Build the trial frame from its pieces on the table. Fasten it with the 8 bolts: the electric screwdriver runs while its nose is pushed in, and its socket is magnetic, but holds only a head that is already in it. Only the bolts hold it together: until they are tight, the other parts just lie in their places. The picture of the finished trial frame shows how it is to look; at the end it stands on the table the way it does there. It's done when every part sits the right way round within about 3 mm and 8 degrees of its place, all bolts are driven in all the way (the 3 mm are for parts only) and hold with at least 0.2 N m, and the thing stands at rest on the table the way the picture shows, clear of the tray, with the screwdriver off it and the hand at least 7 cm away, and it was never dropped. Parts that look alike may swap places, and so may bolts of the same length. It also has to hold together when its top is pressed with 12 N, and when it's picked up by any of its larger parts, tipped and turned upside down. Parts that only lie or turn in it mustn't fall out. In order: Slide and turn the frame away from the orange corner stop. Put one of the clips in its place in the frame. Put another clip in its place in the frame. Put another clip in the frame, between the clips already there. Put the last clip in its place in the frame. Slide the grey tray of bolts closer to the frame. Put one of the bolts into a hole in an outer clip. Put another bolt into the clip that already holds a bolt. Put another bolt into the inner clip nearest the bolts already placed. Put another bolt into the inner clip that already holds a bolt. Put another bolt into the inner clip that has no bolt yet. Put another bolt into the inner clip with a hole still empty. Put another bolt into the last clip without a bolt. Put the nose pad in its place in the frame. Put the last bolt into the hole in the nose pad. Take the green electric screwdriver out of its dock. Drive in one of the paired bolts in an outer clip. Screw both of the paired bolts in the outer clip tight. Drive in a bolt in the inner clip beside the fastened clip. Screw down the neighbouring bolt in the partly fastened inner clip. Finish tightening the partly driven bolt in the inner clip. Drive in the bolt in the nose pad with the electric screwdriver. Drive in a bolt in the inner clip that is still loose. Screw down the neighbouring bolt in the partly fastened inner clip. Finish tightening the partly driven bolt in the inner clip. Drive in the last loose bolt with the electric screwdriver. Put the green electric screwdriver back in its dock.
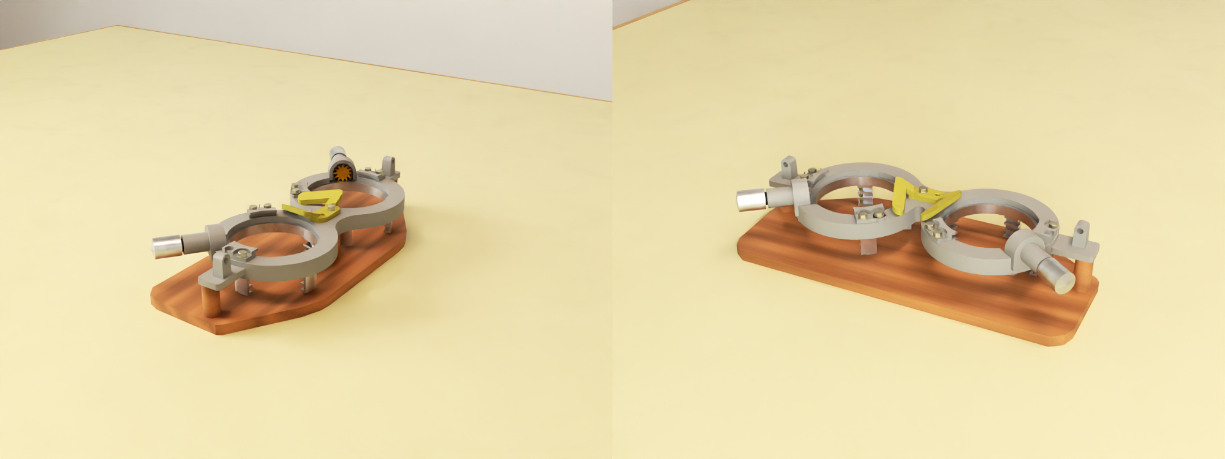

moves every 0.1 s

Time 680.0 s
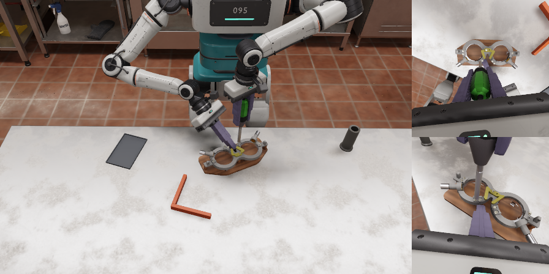C548 R530743453560564452438500422000e421698516 L534708454500600501418501443033e601618479

L500503500
L500503499
L500503499
hold
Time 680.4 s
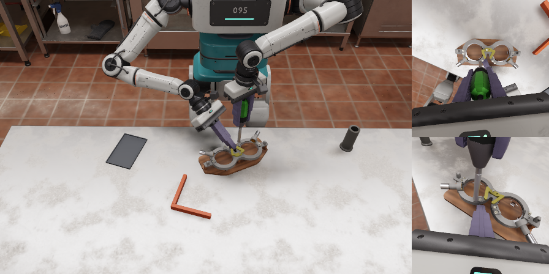C548 R530743453560564452438500422000e421698516 L534709454500600501418501443033e601618479

L500503499
L500504499
hold
hold
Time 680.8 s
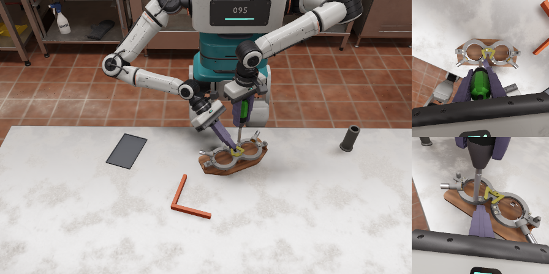C548 R530743453560564452438500422000e421698516 L534709454500600501418501443033e601619479

L499504499
hold
L500504499
L500504499
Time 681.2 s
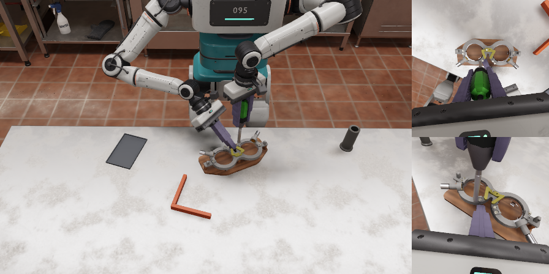C548 R530743453560564452438500422000e421698516 L534709454501600501418501443033e601619479

L500504499
L500504499
hold
L500505499
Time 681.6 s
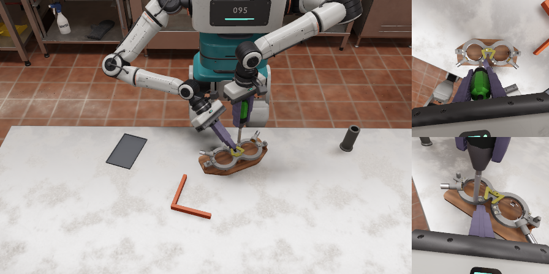C548 R530743453560564452438500422000e421698516 L534710454501600501418501443033e601619479

hold
hold
L500505499
hold
